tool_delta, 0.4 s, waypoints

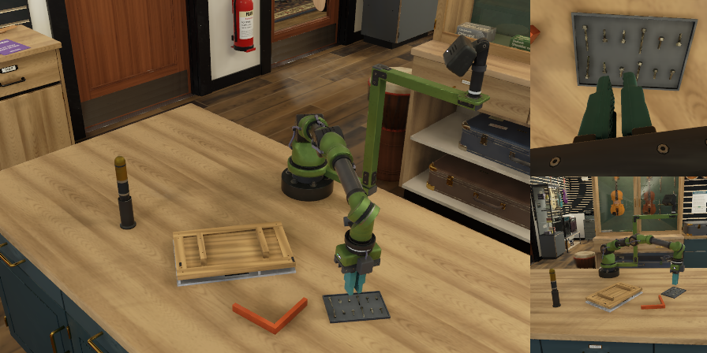R 212 972 1159, -2 100 5, 94 0 35, 12. Camera 1051, 0 50 87, 100 0 0

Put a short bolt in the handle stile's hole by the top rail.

R494502514498495530500
